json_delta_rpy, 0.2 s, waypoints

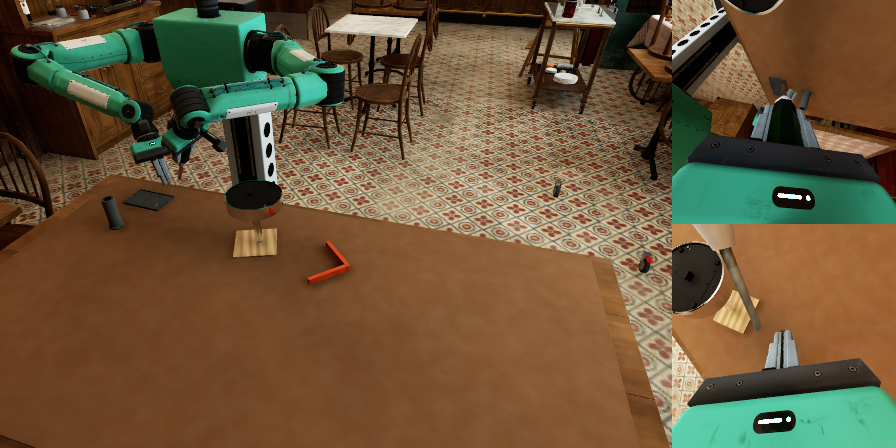R 562 89 215, 36 51 -78, 81 -58 0, 2. L 598 193 334, -35 -50 -79, 93 -31 -22, 33. Base. Camera 1484 879 864, -78 -23 -59, -29 96 0

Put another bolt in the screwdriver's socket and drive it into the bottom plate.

{"right": {"position": {"x": -6.3, "y": 4.8, "z": -0.9}, "grip": 0.00}, "left": {"position": {"x": 0.0, "y": 0.1, "z": 1.0}, "rotation": {"roll": -0.1, "pitch": 0.1, "yaw": 0.0}, "grip": 0.00}, "base": {"forward": 0.0, "left": -0.2, "turn_left": 0.0}}
